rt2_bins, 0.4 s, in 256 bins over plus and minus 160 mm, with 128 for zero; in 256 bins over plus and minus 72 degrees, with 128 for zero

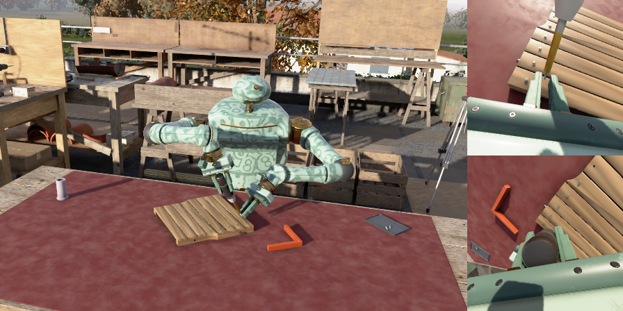R 618 -104 178, 10 35 -93, -22 -90 -36, 32. L 565 -31 55, 45 -65 -61, -82 -58 0, 13. Base. Camera 2092 -129 826, -94 3 -33, 2 100 3

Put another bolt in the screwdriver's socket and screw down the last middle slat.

0 136 116 132 120 123 127 255 121 158 138 125 140 138 219 128 128 128
